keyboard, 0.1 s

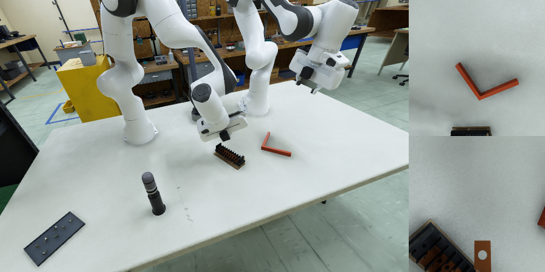R 66 492 669, 33 89 32, 94 -35 1, 0. L 389 314 734, -15 98 12, 48 18 -86, 62. Camera 1360, -4 59 81, 100 7 0

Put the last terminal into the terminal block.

R> a9 f3 s2 i1 e6 j2 L> a1 r4 w1 q2 l3
